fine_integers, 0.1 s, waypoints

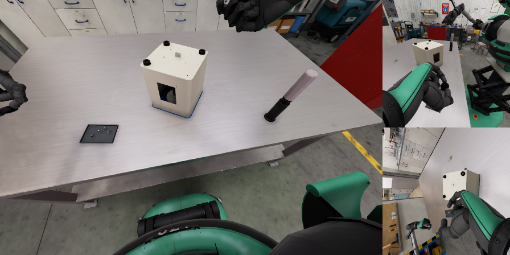R 466 -136 374, 4 100 -8, 70 -9 -71, 20, tips 17 22 107, 17 71 108, 7 44 74, -10 40 66, -21 39 59. L 419 311 202, -56 -38 -73, -39 90 -17, 9, tips 18 -29 106, 18 -62 108, 6 -45 66, -10 -42 58, -21 -41 53. Base. Camera 169 -18 438, 51 -15 -85, -21 -98 5
46565,-13605,37450,-15736,-6102,-6278,2014,1684,2239,10658,1705,7110,10793,651,4394,7419,-1003,4040,6564,-2140,3851,5902,41924,31097,20222,4146,-23966,3915,915,1753,-2925,10630,1801,-6217,10773,648,-4464,6553,-959,-4165,5845,-2122,-4058,5302,0,0,0

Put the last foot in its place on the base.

46679,-11198,35916,-15951,-3506,-4553,2016,1677,2247,10655,1705,7075,10792,652,4395,7430,-1005,4009,6551,-2088,3856,5865,43767,25263,23945,6346,-21282,4873,479,1735,-3161,10527,1889,-5728,10517,649,-4472,6554,-978,-4126,5938,-2095,-4059,5292,1,58,1
